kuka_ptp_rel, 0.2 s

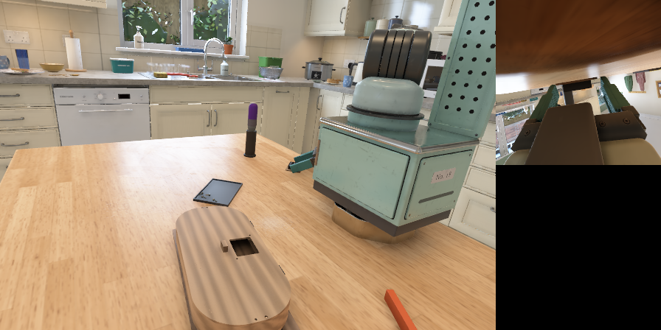R joints 146 76 11 129 102 51 -31, -45 -362 18, 61 -62 -49, 72 70 0, 82. Camera 606 414 370, -47 -81 -35, -87 48 7

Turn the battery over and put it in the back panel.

PTP_REL {A1 -0.14, A2 -0.24, A3 0.08, A4 0.20, A5 0.27, A6 -0.09, A7 0.00}
GRIP(79.1)
